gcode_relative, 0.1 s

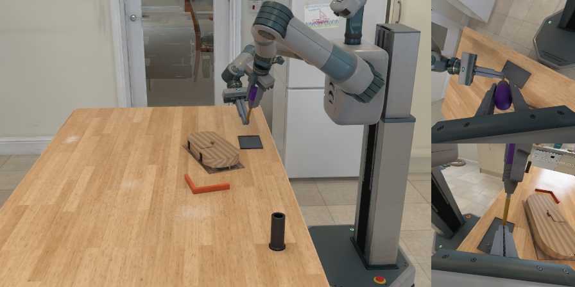R 446 -141 850, -20 76 -62, 97 25 0, 2. L 427 -68 962, 12 -48 -87, -56 68 -46, 34. Base. Camera 646 1947 1562, -3 -93 -36, -100 4 -1

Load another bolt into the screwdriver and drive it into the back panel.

T1 G91 G1 X0.0 Y0.0 Z0.0 A0.0 B0.0 C0.0 S3.0
T2 G91 G1 X-0.2 Y0.1 Z-0.5 A0.0 B0.0 C0.0 S24.4
